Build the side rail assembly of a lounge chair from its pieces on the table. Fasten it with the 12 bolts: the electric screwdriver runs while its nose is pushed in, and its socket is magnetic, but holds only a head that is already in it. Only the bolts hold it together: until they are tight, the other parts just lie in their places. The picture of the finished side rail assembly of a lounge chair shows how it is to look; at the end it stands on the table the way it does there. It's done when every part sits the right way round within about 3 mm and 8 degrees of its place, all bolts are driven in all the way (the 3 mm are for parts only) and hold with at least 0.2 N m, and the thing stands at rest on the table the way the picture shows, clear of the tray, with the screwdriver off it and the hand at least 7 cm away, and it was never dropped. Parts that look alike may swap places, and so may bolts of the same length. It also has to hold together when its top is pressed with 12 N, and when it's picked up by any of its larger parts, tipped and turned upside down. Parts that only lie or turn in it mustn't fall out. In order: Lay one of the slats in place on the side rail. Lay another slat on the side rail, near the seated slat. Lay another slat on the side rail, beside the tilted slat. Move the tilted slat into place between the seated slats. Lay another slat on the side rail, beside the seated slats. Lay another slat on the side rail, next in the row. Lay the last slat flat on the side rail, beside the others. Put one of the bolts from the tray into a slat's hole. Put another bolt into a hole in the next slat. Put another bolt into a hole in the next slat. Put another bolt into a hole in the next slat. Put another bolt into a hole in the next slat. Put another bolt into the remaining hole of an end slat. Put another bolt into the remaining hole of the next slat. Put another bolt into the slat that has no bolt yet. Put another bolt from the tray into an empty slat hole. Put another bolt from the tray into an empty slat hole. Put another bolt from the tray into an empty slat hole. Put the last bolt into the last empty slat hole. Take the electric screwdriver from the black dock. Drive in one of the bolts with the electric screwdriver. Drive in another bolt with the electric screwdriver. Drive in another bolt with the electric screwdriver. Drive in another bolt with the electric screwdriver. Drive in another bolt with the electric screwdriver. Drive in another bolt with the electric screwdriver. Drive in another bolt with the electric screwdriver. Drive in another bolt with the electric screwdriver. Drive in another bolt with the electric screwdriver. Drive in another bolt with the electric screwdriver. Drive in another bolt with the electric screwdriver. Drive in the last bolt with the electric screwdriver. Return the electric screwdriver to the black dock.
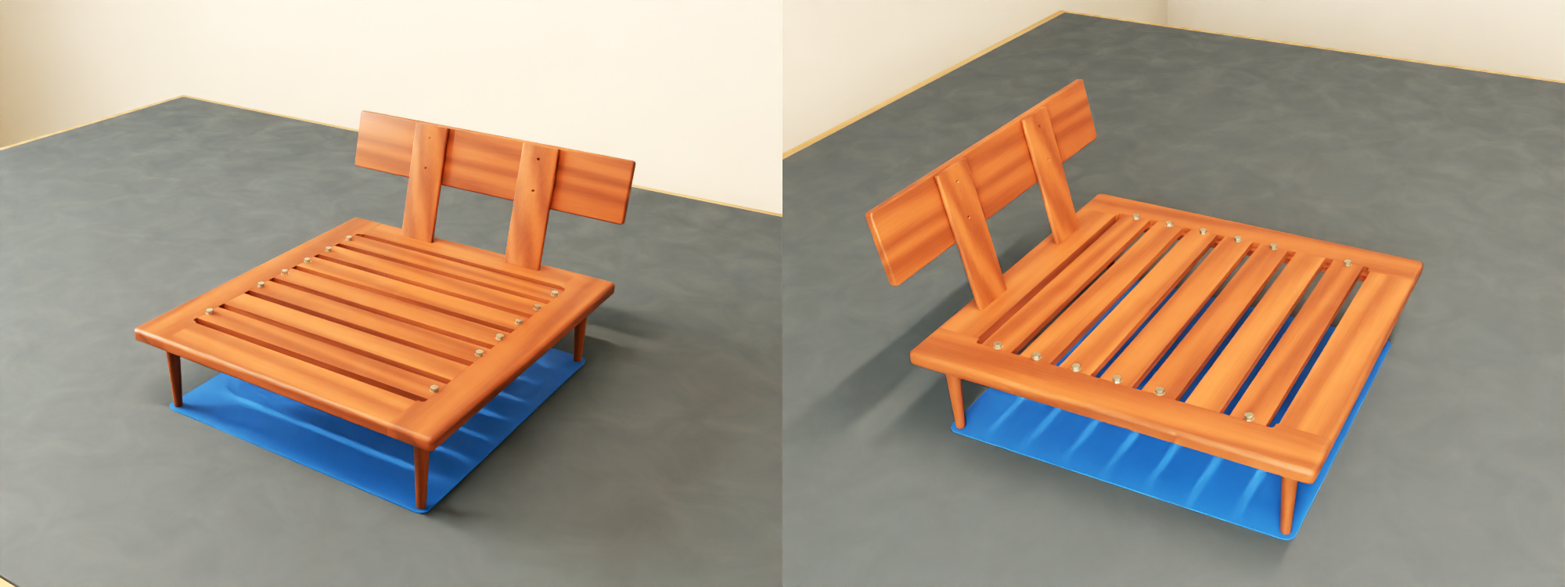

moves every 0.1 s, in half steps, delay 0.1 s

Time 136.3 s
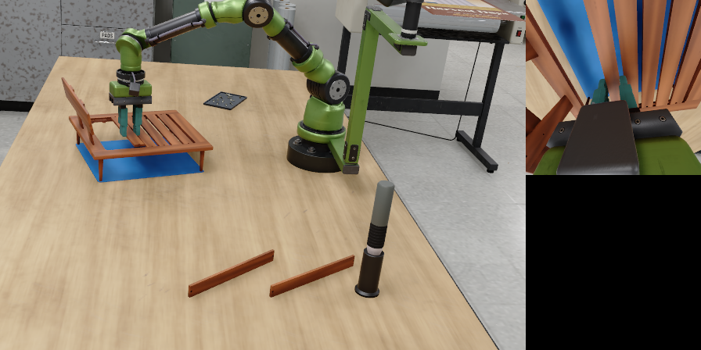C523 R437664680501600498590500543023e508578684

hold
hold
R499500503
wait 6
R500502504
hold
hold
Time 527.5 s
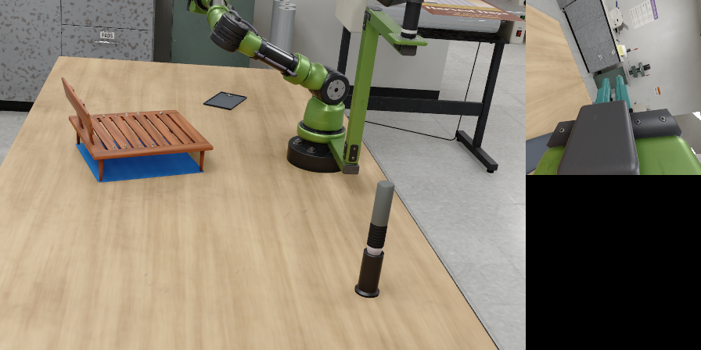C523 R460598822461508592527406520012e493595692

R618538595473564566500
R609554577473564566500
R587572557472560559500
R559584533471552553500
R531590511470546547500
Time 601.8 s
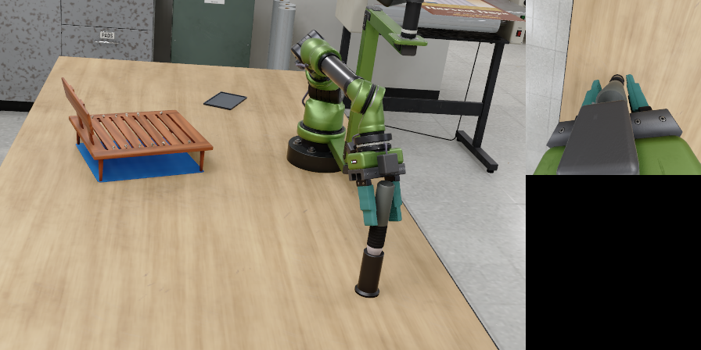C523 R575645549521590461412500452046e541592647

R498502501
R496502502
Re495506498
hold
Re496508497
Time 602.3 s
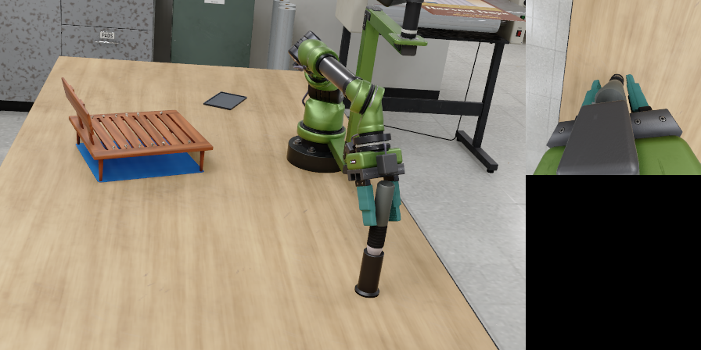C523 R574645550521590461412500452046e539593647

hold
hold
R500500500
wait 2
R500500500500500500460
R500500500500500500460
R500500500500500500460
R500500500500500500460
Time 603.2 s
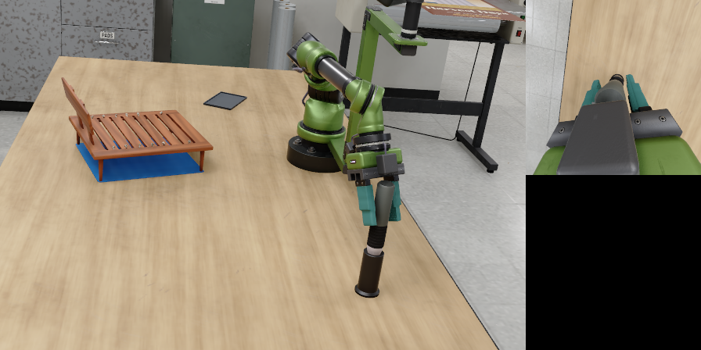C523 R574645549521590461412500452037e539593646

R500500500500500500490
R500500500500500500490
R500500500500500500490
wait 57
R500498500
R499484498
R497464499
R496440502497500499500
R496424506495500498500
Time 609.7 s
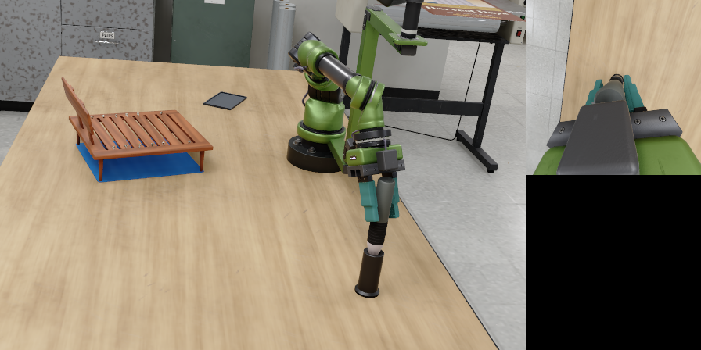C523 R574640549521590461412500452037e540591647

R494422510494500496500
R493426513491500496500
R488438515
R480450522
R460460536499502498500
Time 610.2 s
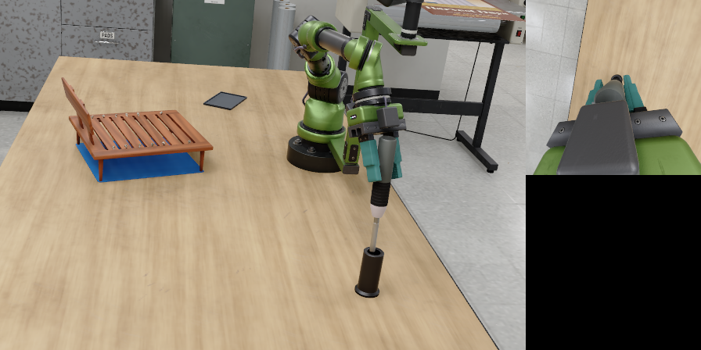C523 R571622553524587456412500452037e538583653

R438466554499506498500e443462560
R424476566500512500500
R417486571501518502500
R416490574503520501500
R414492578502522499500
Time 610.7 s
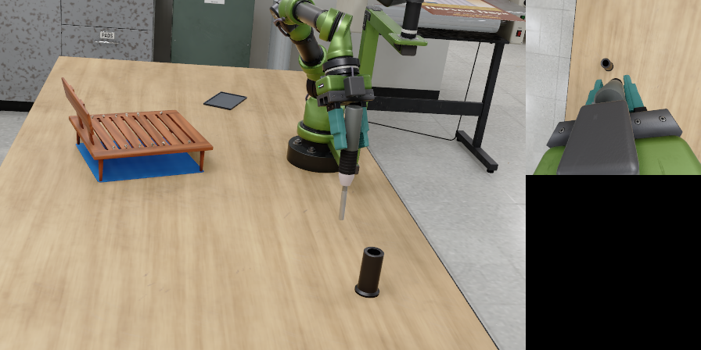C523 R553615569519586453408499462037e525571674

R416492577502522499500
R417492571503522501500e485472582
R419492570503522501500
R421492569502522499500
R420496568502522499500
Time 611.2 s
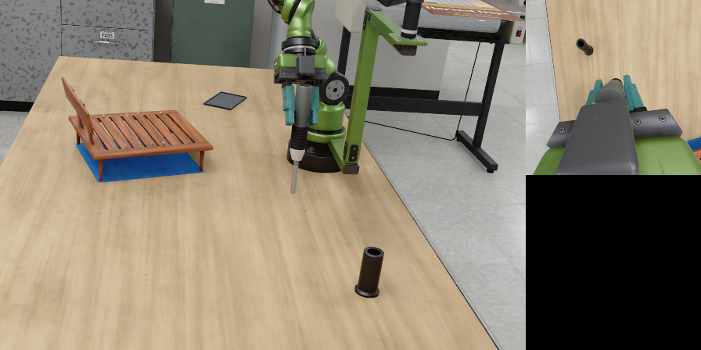C523 R530613589509587452402500481037e522563697

R418500569503522501500
R419498570501522502500
R419494570500522500500e507492562
R417494571502522499500
R416494572502522499500
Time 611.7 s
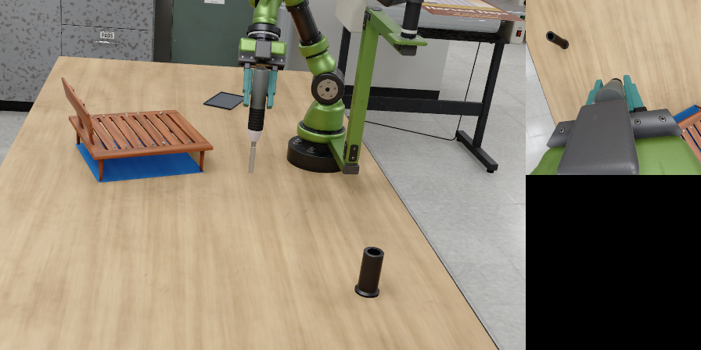C523 R509612608499587451400500502037e524560714

R418496573502522499500
R421498574502522499500
R420498572500522500500
R417500571500522500500
R417498571503520501500e494510532
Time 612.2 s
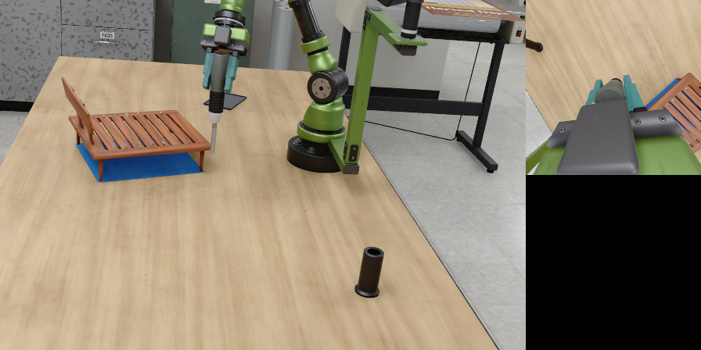C523 R486612628489588453403500523037e527560726

R417496571503520501500
R414496573500522500500
R411500577500522500500
R415502575500522500500
R422504571502522499500
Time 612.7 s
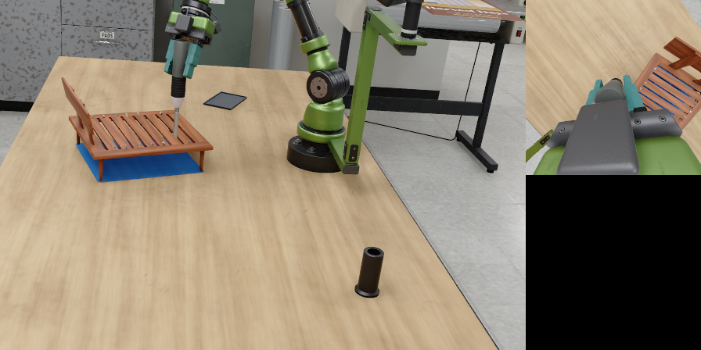C523 R463612648481588457409500542037e524563733

R424502570502522499500
R424500570500522500500
R425500572500522500500
R423502573502522499500
R421502574503522501500e469524509
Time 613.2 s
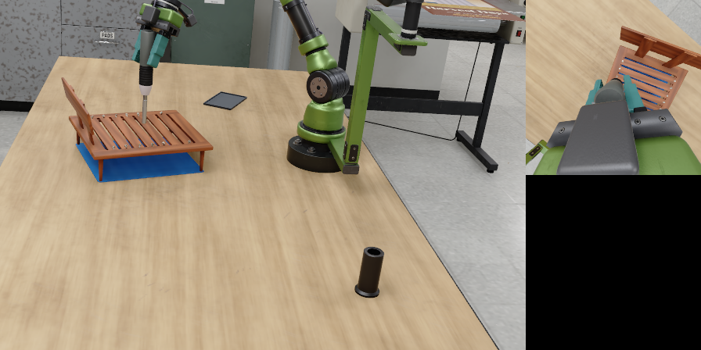C523 R442613668473589463420501559037e520566735

R419502575501520502500
R417504578500522500500
R414504578500522500500
R414504573500520500500
R416506568500520500500
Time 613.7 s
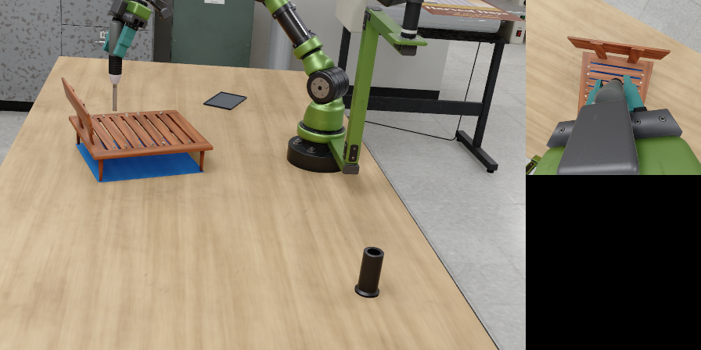C523 R419615689467589470433501574037e508576735

R431512558501514502500
R450518548501508502500
R471522531
R487520514
R496512502
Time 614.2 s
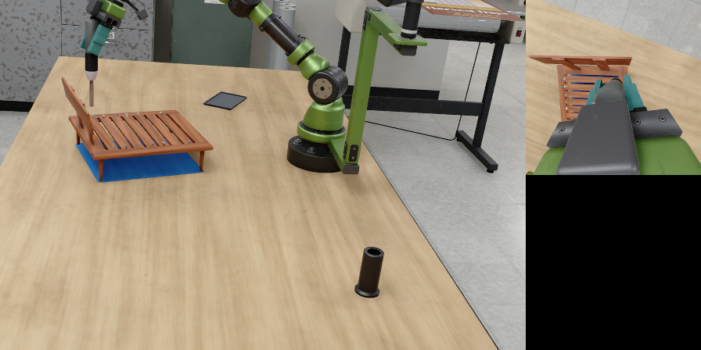C523 R405620702465590473440500580037e500584733

hold
R500498500
hold
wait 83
R504504503
R507514505
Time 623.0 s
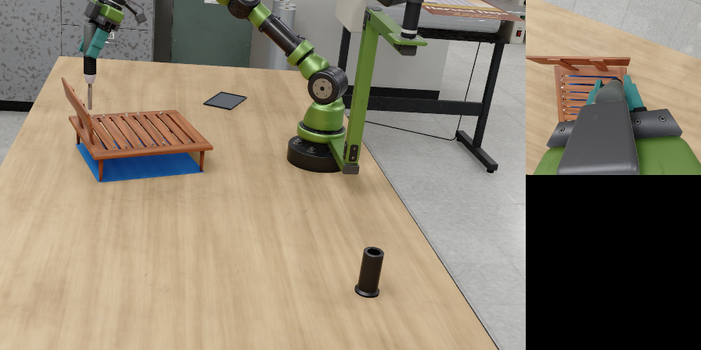C523 R405621702464590473440500580037e500584734

R507518505
R506518499
R504512498
R502508499
R500506500
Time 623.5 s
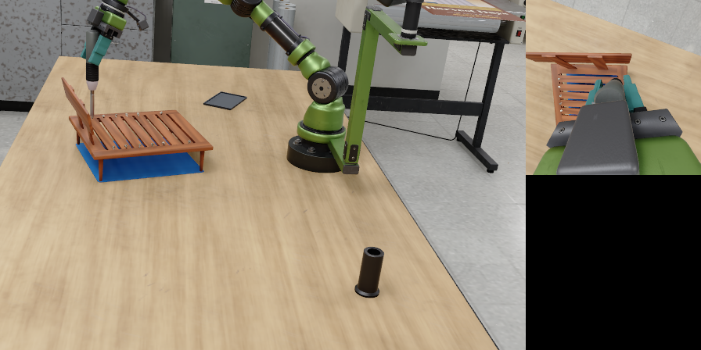C523 R406626702464589473440500580037e502583736

R500508500
R500512500
R497514499
R497516499
R498516501
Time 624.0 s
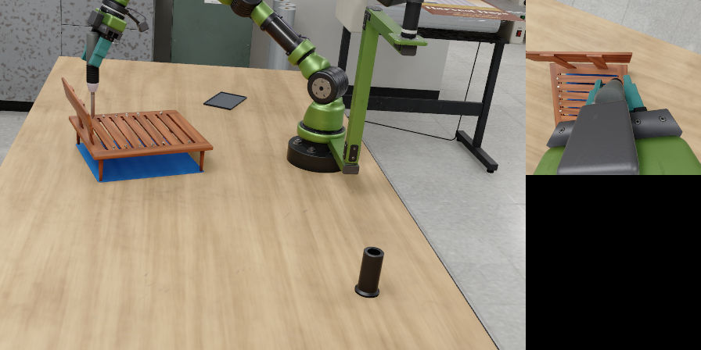C523 R407627702465590473440500580037e502583736

R498516501
hold
hold
hold
hold
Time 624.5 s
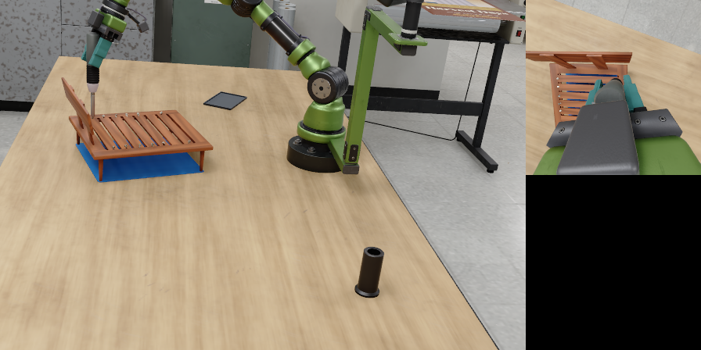C523 R407627702465590473440500580037e502583737

hold
hold
hold
hold
hold
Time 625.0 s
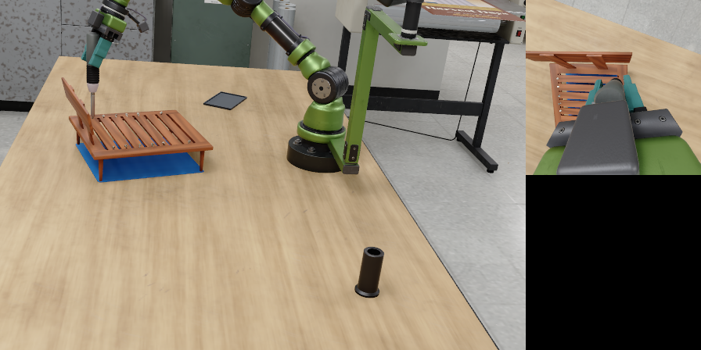C523 R407627702465590473440500580037e502583737

hold
hold
hold
R498514501
R499512503
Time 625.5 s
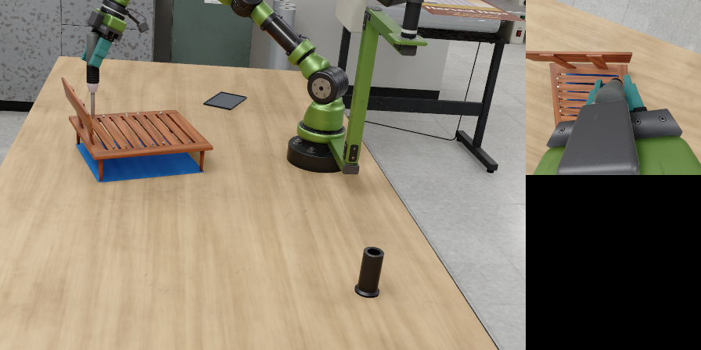C523 R407627702465590473440500580037e502583737

R500512504
R498512505
R497512504
R495512503
R496512500
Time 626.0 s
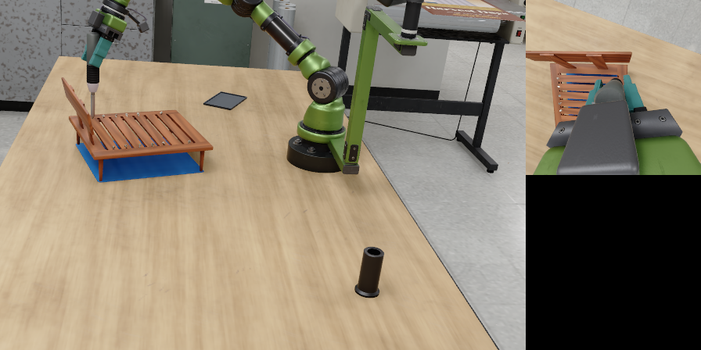C523 R407627703465589472440501580037e502583737

R496512500
R497512499
R499512498e497506508
R498512501
hold
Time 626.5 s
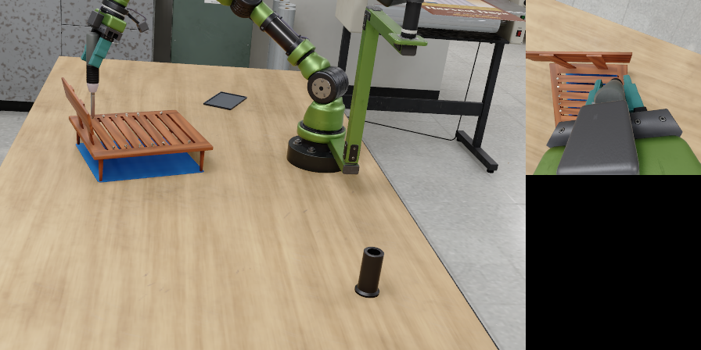C523 R407627702465590473440500580037e502584737

R497514504
hold
hold
hold
hold
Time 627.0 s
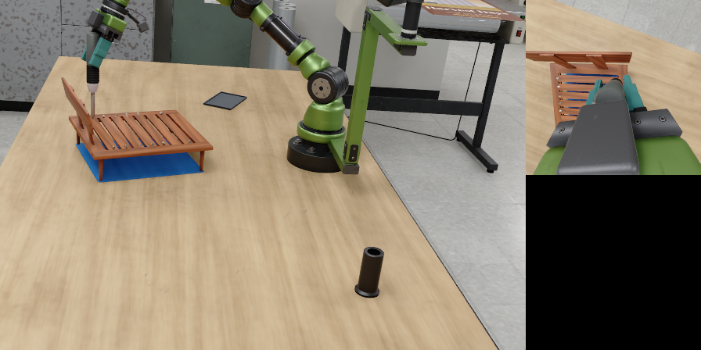C523 R407627703465590473440501580037e502584738

hold
hold
hold
R496514502
R496510502
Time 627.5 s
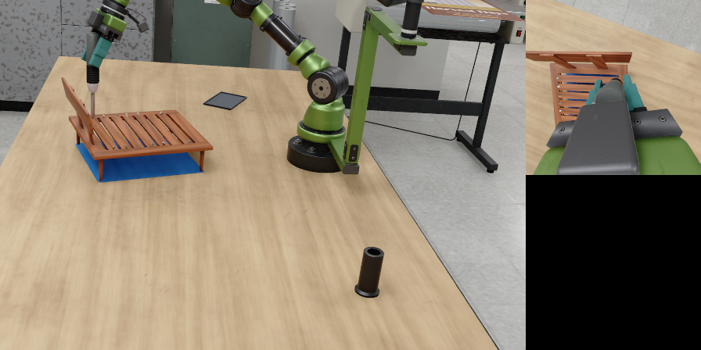C523 R407627703465590473440501580037e502584737

R495504503
R495500503
R496498502
R496498502
hold
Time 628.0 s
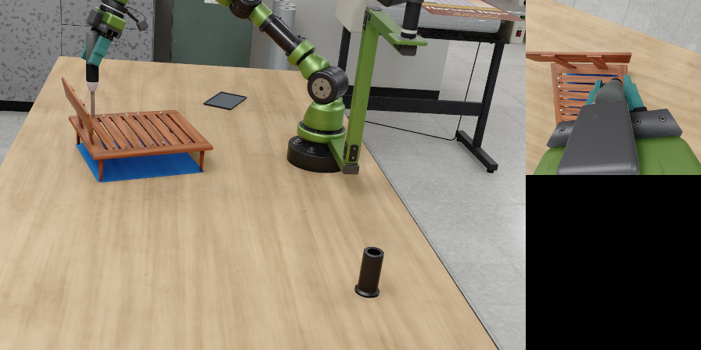C523 R406626703465590473440501580037e501584737

hold
hold
hold
hold
hold
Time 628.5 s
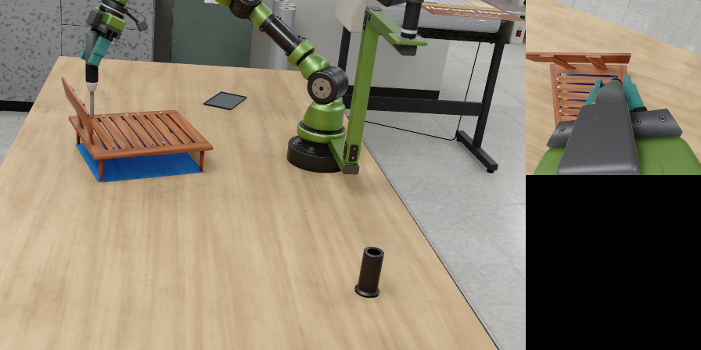C523 R406626703465590473440501580037e501584737

R500498500
hold
hold
hold
hold
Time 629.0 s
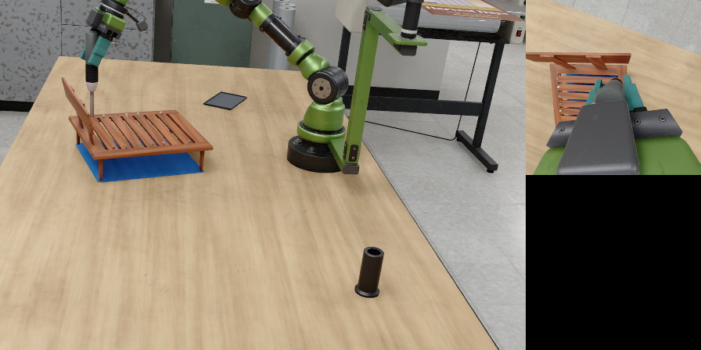C523 R406626703465590473440501580037e501584737

hold
hold
hold
hold
hold
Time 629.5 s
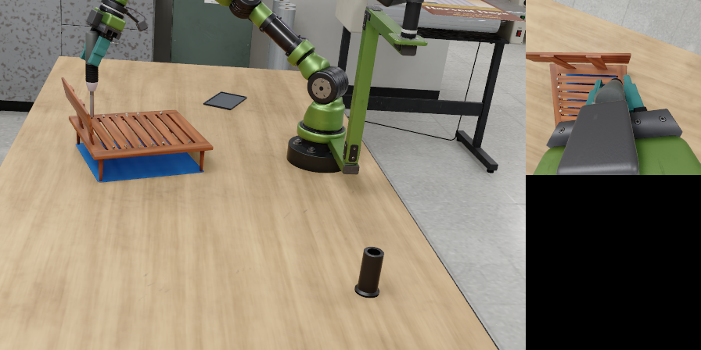C523 R406626703465590473440501580037e501584737

hold
hold
hold
hold
hold
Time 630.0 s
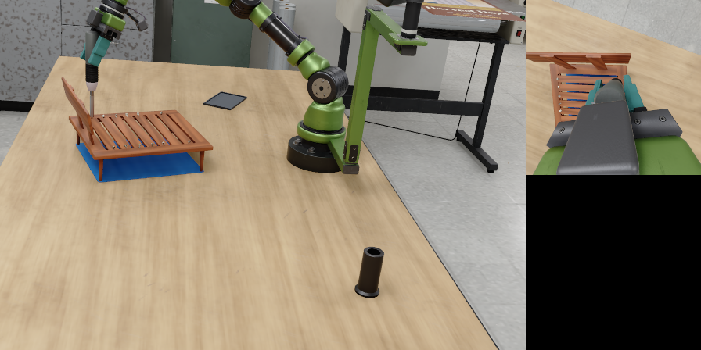C523 R406626703465590473440501580037e501584737

hold
hold
hold
hold
hold
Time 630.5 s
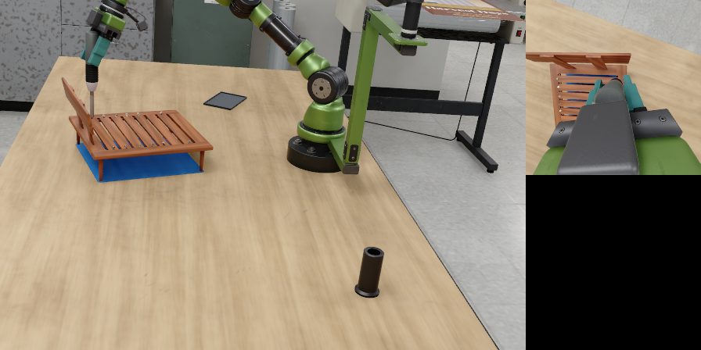C523 R406626703465590473440501580037e501584737

R500500500
R500504500
R500510500
R501514502
R500514500
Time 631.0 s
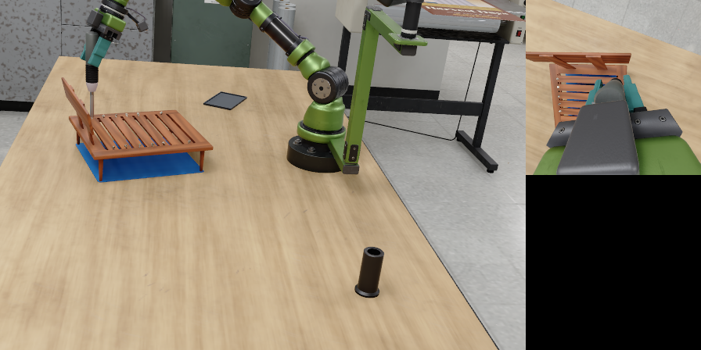C523 R406627703464589473440500580037e502584737

R500514500
hold
R499512498
hold
hold
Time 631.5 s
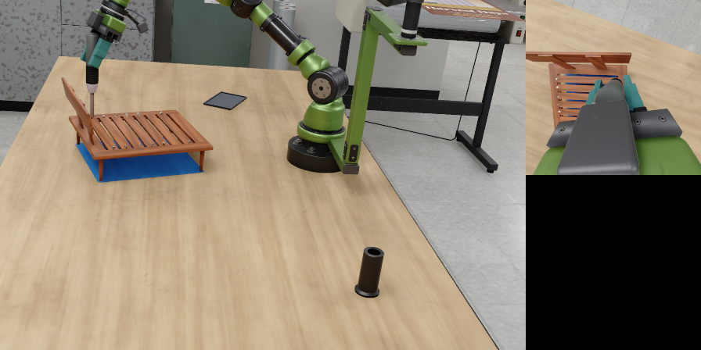C523 R406627703464590473440500580037e502584737

R500512500500500500500
hold
hold
hold
hold
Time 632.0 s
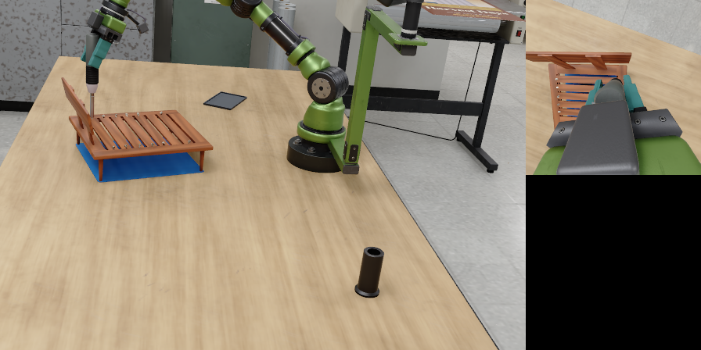C523 R406627703464589473440500580037e502584737

hold
hold
hold
hold
hold
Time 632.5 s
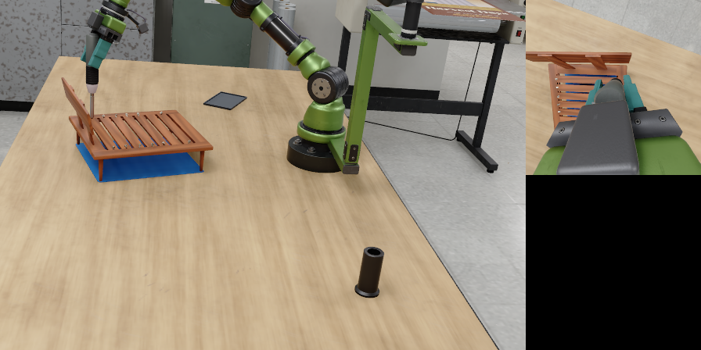C523 R406628703464589473440500580037e502584737

hold
hold
hold
hold
hold
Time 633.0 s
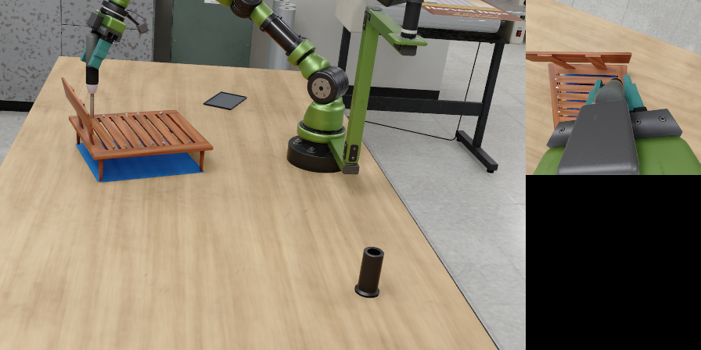C523 R406628703464589473440500580037e502584737

R500514500
hold
R500514500
hold
hold
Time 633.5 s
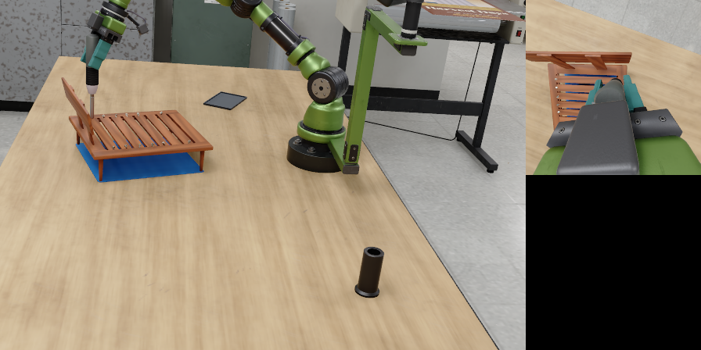C523 R406628703464589473440500580037e502584738

hold
R501512502
hold
hold
R500512500
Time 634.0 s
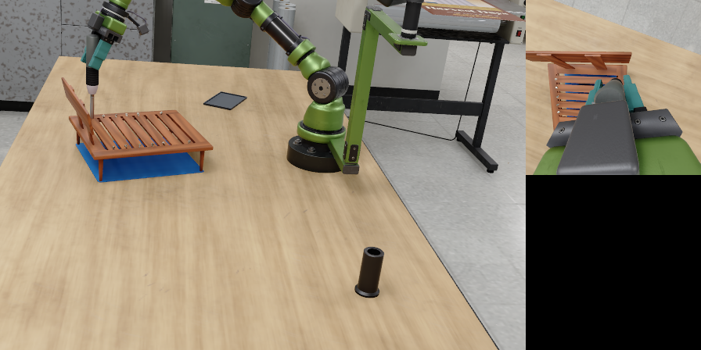C523 R406628703464589473440500580037e502584738

hold
hold
hold
hold
R500512500
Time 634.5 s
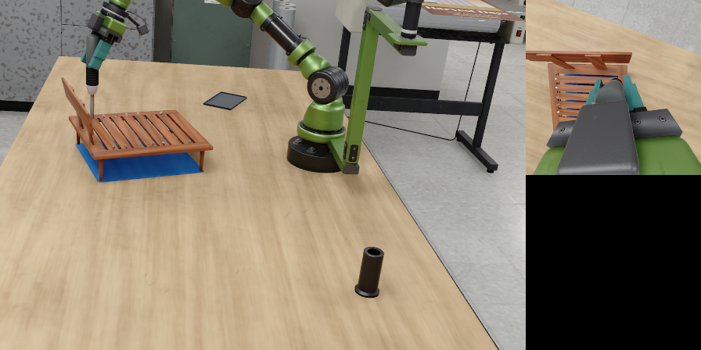C523 R406628703464589473440500580037e502584738

hold
R500514500
hold
hold
hold
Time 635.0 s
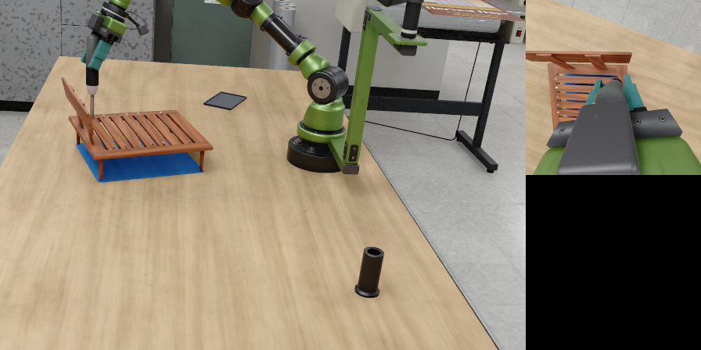C523 R406628703464589473440500580037e502584738

hold
hold
hold
hold
hold
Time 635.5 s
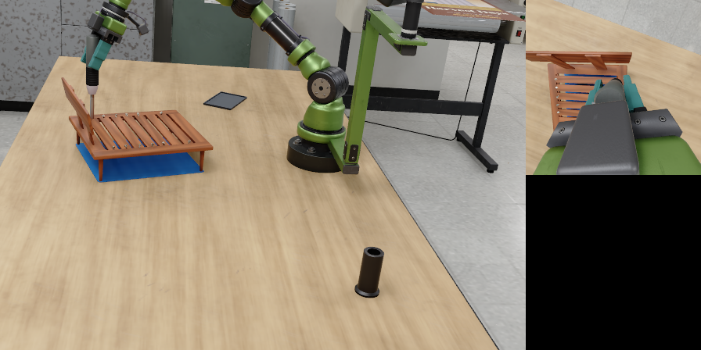C523 R406628703464589473440500580037e502584738

hold
hold
hold
hold
hold
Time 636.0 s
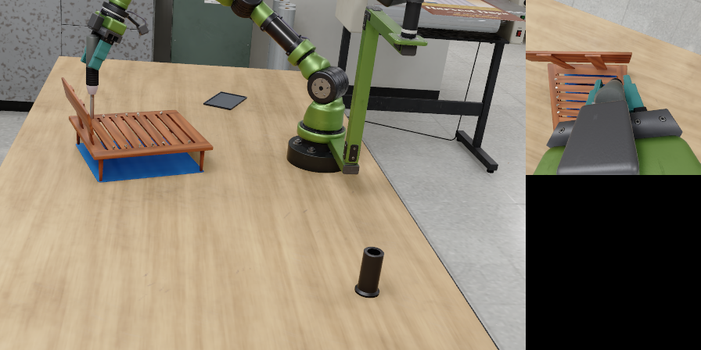C523 R406628703464589473440500580037e502584738

hold
hold
hold
hold
hold
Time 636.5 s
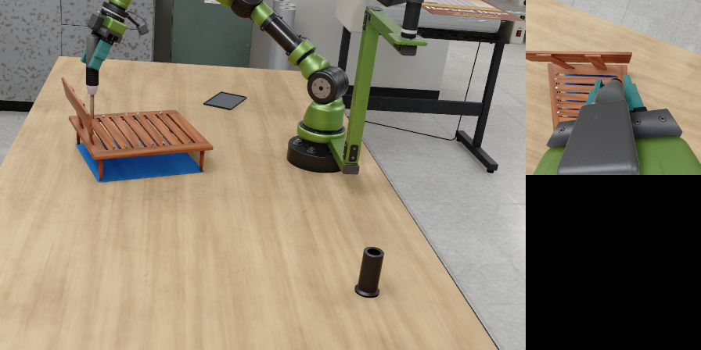C523 R406628703464589473440500580037e502584738

hold
hold
hold
hold
hold
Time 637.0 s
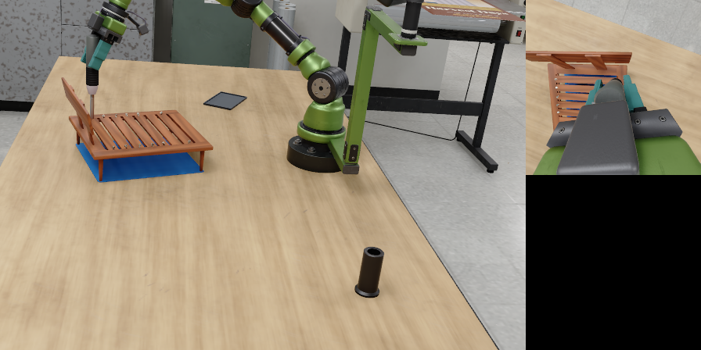C523 R406628703464589473440500580037e502584738

hold
hold
hold
hold
hold
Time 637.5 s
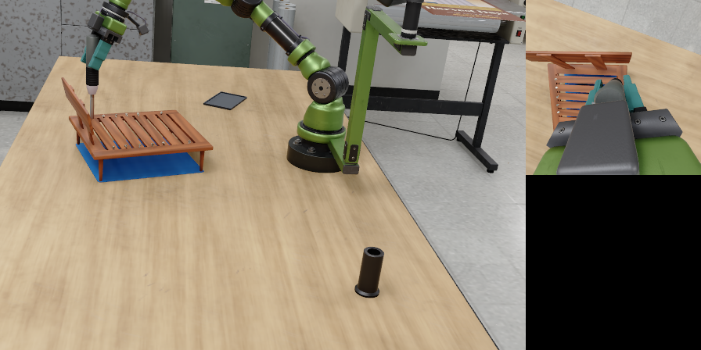C523 R406628703464589473440500580037e502584738

hold
hold
hold
hold
hold
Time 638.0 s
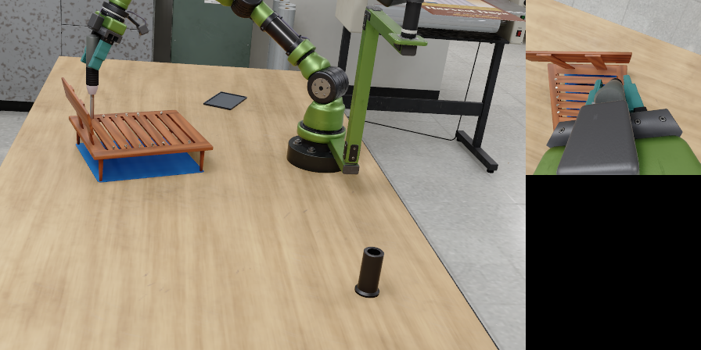C523 R406628703464589473440500580037e502584738

hold
hold
hold
hold
hold
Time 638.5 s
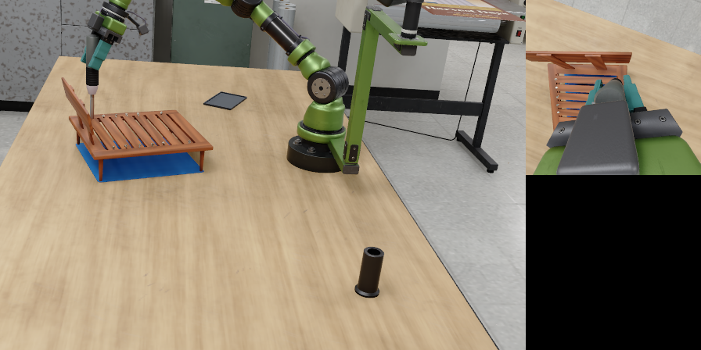C523 R406628703464589473440500580037e502584738

hold
hold
hold
hold
hold
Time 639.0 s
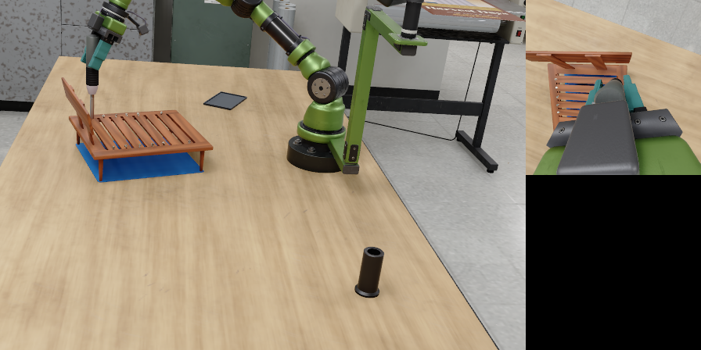C523 R406628703464589473440500580037e502584738

hold
hold
hold
hold
hold
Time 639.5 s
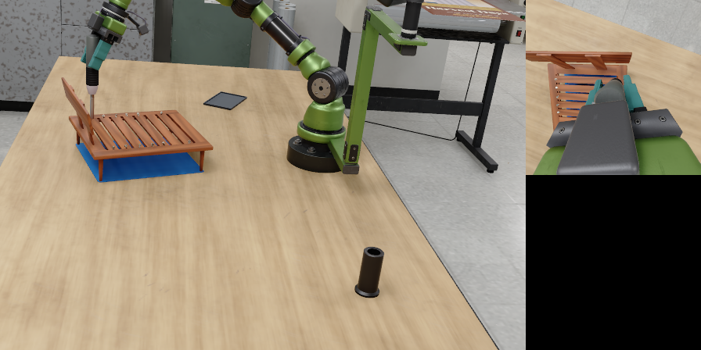C523 R406628703464589473440500580037e502584738

hold
hold
hold
hold
hold
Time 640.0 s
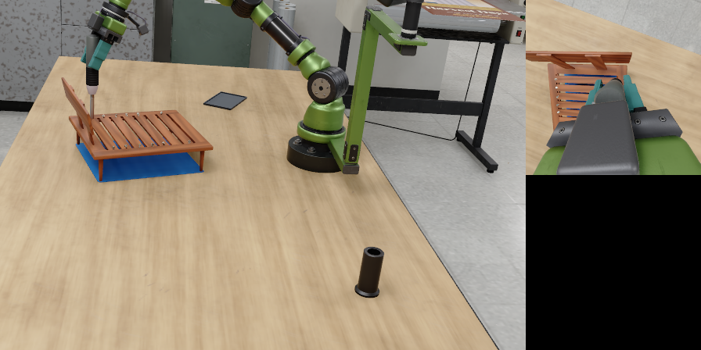C523 R406628703464589473440500580037e502584738

hold
hold
hold
hold
hold
